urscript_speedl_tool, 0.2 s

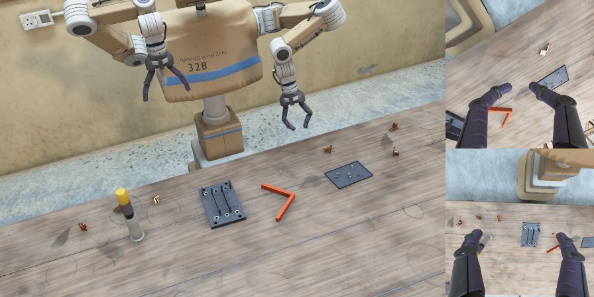R -268 638 1171, 0 100 0, 96 0 29, 126, tips 0 -74 146, 0 74 147. L 189 880 1239, 19 96 -20, 97 -21 -13, 29, tips 0 24 145, 0 -21 146. Base. Camera 1025, -7 61 79, 99 12 0

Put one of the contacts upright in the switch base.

speedl(in_tool([0.000, 0.000, 0.000, 0.00, 0.00, 0.00]), a=5) # right
rq_move(0) # right
set_thumb([0.000, 0.000, 0.000]) # right
set_index([0.000, 0.000, 0.000]) # right
speedl(in_tool([0.054, 0.080, 0.076, -0.05, -0.12, -1.32]), a=5) # left
rq_move(191) # left
set_thumb([0.000, 0.000, 0.000]) # left
set_index([0.000, 0.000, 0.000]) # left
set_base([0.000, 0.000, 0.00])
